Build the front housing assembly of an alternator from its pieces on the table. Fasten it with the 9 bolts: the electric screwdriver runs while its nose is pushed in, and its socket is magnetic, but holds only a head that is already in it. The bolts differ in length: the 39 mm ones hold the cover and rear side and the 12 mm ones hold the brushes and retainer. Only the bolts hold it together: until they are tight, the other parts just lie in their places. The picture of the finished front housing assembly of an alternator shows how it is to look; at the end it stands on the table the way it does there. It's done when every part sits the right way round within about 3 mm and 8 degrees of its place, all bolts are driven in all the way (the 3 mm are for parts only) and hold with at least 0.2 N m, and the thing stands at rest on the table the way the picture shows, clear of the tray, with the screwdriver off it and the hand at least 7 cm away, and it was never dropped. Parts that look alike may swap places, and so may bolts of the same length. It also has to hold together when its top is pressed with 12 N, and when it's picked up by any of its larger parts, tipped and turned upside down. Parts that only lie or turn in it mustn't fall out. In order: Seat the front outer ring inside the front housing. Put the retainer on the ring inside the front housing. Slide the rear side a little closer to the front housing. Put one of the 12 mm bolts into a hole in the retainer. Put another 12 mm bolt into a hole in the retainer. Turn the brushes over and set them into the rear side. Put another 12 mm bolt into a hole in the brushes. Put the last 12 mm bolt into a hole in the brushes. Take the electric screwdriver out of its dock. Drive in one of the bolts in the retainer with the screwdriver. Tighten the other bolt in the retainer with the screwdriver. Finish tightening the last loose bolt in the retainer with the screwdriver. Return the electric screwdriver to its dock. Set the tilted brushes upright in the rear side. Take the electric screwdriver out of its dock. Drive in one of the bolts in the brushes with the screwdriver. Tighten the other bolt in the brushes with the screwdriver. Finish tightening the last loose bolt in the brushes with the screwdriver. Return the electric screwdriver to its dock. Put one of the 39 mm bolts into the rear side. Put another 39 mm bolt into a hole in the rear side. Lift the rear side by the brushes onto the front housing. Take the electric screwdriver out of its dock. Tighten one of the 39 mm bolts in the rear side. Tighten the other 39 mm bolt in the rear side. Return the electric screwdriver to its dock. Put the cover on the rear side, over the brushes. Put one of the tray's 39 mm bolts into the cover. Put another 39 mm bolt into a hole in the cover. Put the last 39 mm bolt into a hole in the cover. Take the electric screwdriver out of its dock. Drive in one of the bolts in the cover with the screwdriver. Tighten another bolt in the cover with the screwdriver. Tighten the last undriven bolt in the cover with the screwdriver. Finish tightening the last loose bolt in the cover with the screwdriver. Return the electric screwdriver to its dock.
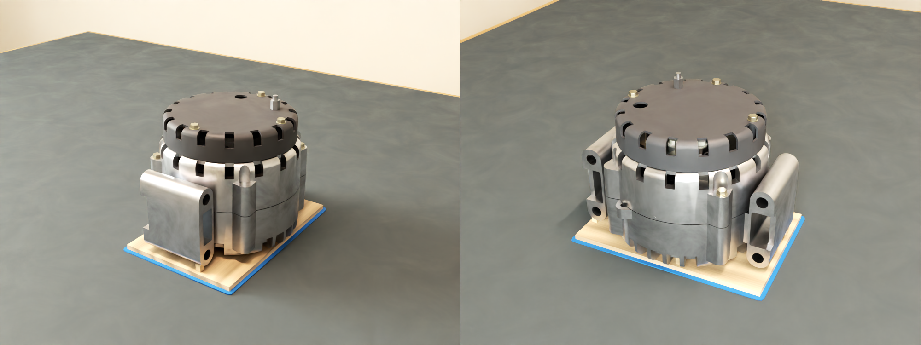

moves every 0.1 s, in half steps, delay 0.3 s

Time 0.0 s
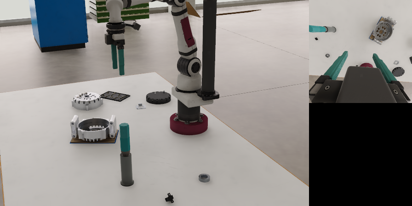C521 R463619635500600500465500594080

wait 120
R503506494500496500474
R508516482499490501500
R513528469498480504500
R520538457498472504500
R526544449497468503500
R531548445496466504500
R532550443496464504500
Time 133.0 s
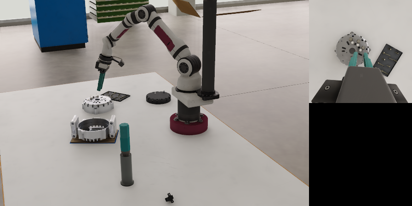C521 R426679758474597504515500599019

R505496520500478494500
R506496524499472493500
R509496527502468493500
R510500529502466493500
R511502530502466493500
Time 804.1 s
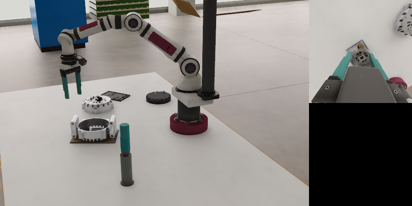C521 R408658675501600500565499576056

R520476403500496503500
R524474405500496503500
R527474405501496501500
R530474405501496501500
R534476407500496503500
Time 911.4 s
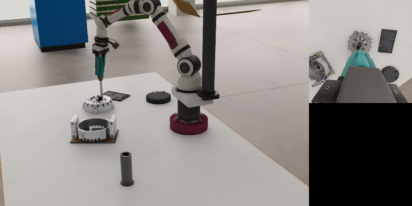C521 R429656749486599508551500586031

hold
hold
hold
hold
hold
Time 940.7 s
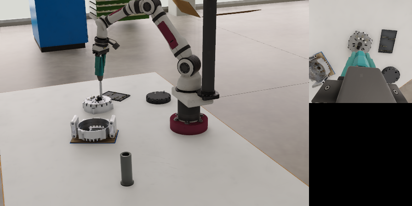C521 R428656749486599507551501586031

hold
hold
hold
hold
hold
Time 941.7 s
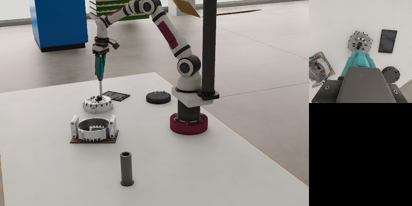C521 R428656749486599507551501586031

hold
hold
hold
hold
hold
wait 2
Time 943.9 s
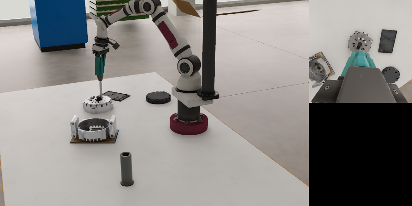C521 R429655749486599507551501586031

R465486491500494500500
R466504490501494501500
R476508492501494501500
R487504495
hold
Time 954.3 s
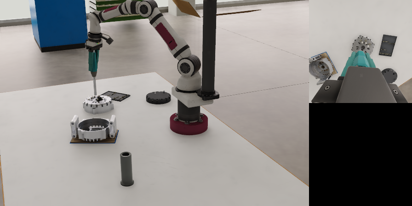C521 R421650747486599507547500588031

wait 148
R506500495
R512504489
R512508489
R509510492
R506508495
R503506497
R500504500
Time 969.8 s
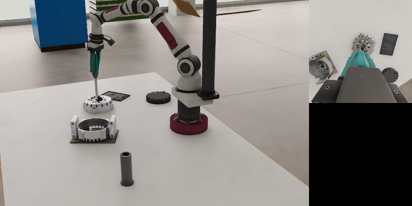C521 R423652745486599507547500588031

R500502500
R501502501
hold
hold
hold
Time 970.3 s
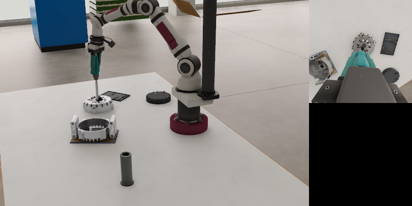C521 R424653744486599507547500588031

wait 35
R501500501
hold
hold
hold
hold
hold
hold
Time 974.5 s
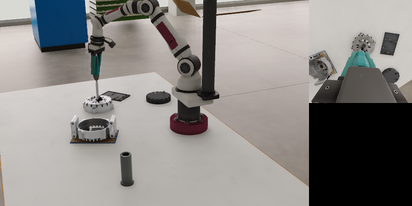C521 R424654745486599507547500588031

hold
hold
hold
hold
hold
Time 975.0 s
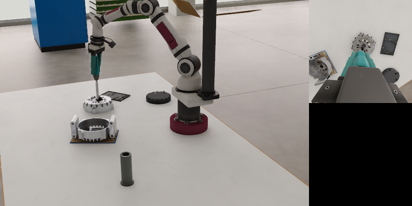C521 R424654745486599507547500588031

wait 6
R499498499
hold
R499498501
hold
hold
hold
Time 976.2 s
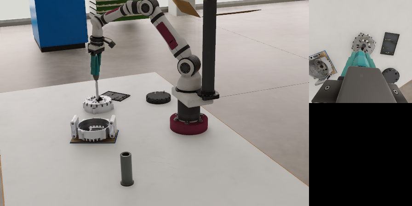C521 R424654745486599507547500588031

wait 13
R501500499
R501502499
hold
hold
hold
hold
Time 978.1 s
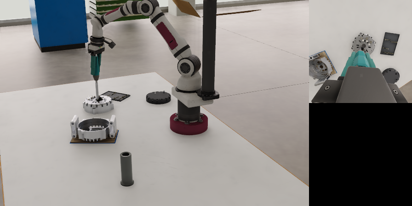C521 R424654745486599507547500588031

hold
hold
hold
hold
hold
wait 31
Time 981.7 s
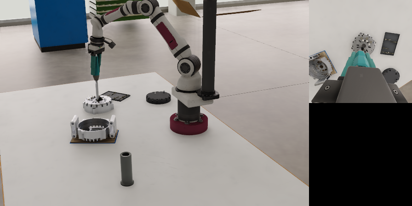C521 R424654745486599507547500588031

hold
hold
hold
hold
hold
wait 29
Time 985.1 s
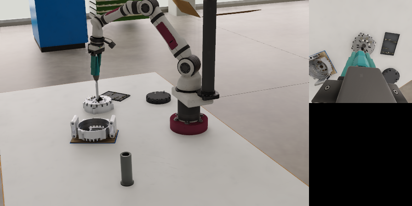C521 R424654745486599507547500588031

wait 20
R499500501
hold
hold
hold
hold
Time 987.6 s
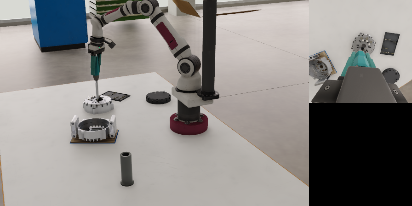C521 R424654745487599507547500588031

hold
hold
hold
hold
hold
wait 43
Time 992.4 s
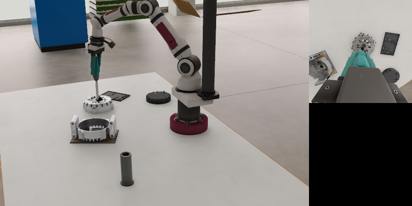C521 R424654745487599507547500588031

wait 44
R500500503
hold
hold
R499500501
hold
hold
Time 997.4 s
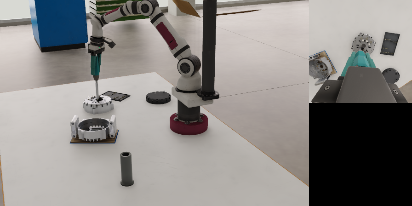C521 R424654745486599507547501588031

R499500501
hold
hold
hold
hold
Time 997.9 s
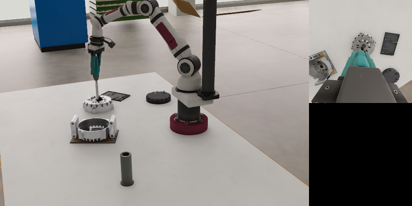C521 R424654745487599507547500588031

hold
hold
hold
hold
hold
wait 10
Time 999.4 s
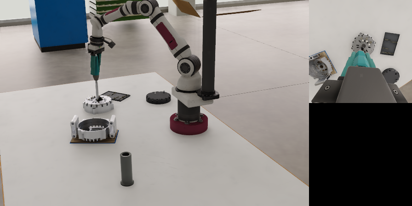C521 R424654745487599507547500588031

hold
hold
hold
hold
hold
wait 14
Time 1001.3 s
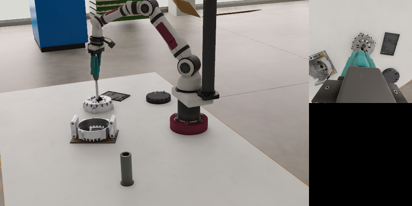C521 R424654745487599507547500588031

hold
hold
hold
hold
hold
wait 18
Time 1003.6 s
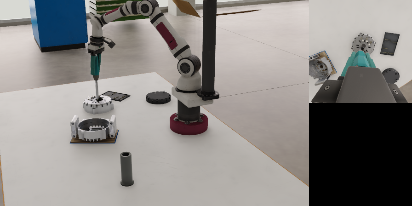C521 R424654745487599507547500588031

hold
hold
hold
hold
hold
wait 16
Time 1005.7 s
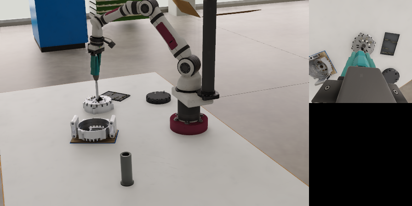C521 R424654745487599507547500588031

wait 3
R499502501
R499504501
R500506500
hold
hold
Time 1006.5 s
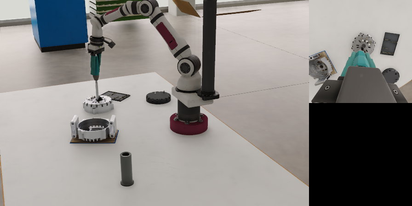C521 R424654745487599506547500588031

hold
hold
hold
hold
hold
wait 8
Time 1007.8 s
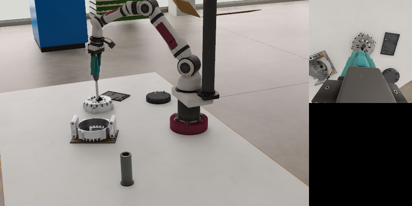C521 R424654745487599507547500588031

hold
hold
hold
hold
hold
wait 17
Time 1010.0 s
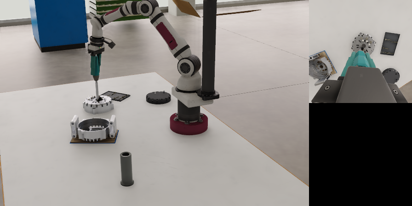C521 R424654745487599507547500588031

hold
hold
hold
hold
hold
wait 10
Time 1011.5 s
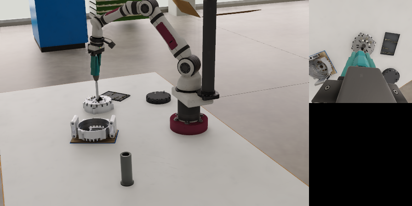C521 R424654745487599507547500588031

hold
hold
hold
hold
hold
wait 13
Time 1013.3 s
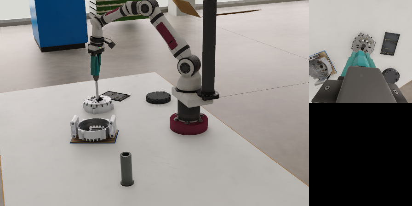C521 R424654745487599507547500588031

hold
hold
hold
hold
hold
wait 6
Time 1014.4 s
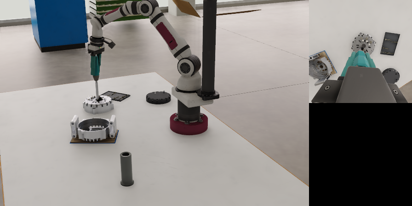C521 R424654745487599507547500588031

hold
hold
hold
hold
hold
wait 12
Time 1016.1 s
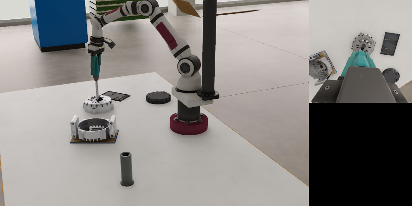C521 R424654745487599507547500588031

hold
hold
hold
hold
hold
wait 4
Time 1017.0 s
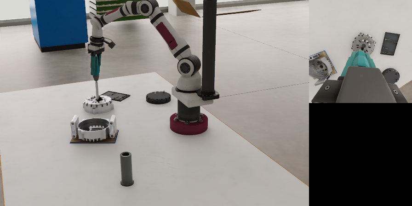C521 R424654745487599507547500588031

hold
hold
hold
hold
hold
R499506501
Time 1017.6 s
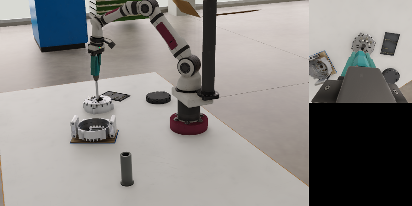C521 R424654745487599507547500588031

R499508501
R500508503
hold
hold
R500504500
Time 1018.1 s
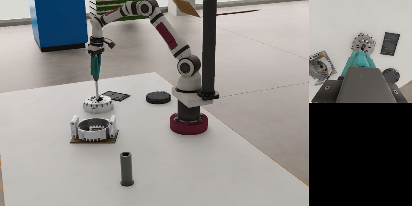C521 R424655745487599507547500588031

hold
hold
hold
hold
hold
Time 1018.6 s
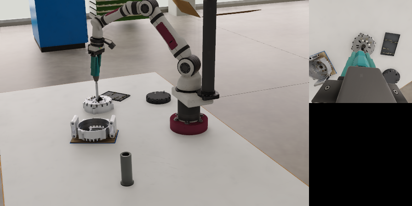C521 R424655745486599507547501588031

hold
hold
hold
hold
hold
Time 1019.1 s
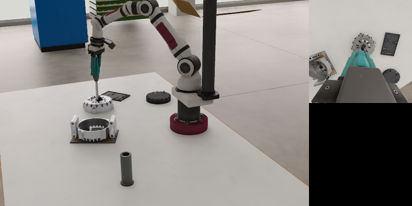C521 R424655745486599507547501588031

hold
hold
hold
hold
hold
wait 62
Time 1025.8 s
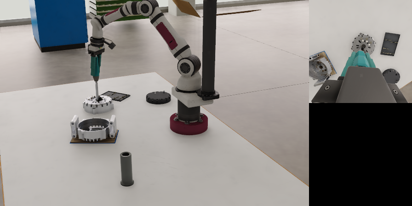C521 R424655745486599507547501588031

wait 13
R500506500
R500508500
R500510500
R500510500
R500510500
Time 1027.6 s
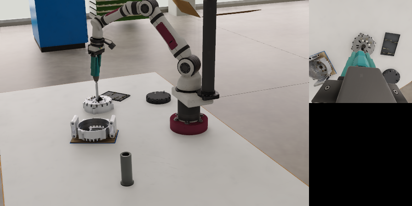C521 R424655745486599507547501588031

R500510500
R500512500
hold
R500512500
hold
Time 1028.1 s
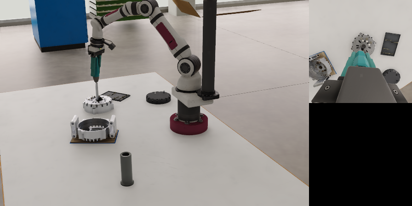C521 R424656745486599507547500588031

R500512500
hold
R500514500
hold
R500512500
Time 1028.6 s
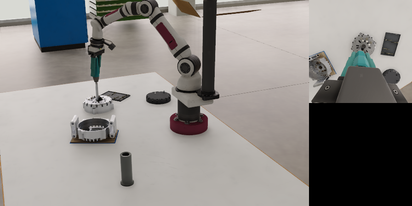C521 R424656745486599507547500588031

hold
hold
hold
R500512500
hold
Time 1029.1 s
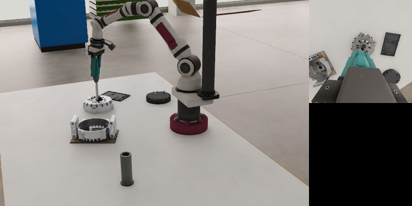C521 R424656745486599507547500588031

R500512500
hold
R500512500
hold
R501512501
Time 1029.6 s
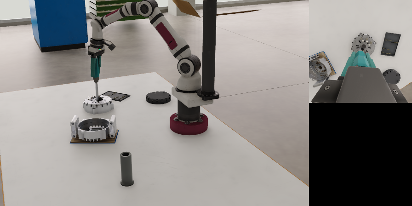C521 R424657745486599507547500588031

hold
R500512500
hold
hold
hold
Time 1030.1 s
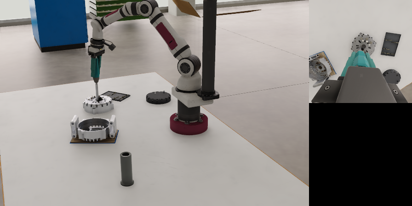C521 R424657745486599507546500589031

hold
hold
hold
hold
hold
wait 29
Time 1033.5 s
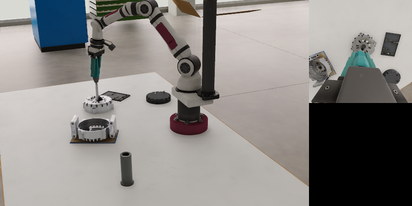C521 R424657745486599507547500588031

hold
hold
hold
hold
hold
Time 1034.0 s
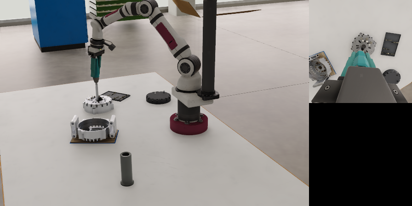C521 R424657745486599507547500588031

hold
hold
hold
hold
hold
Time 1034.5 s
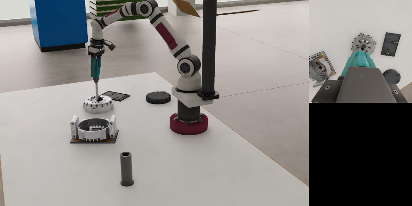C521 R424657745486599507547500588031

hold
hold
hold
hold
hold
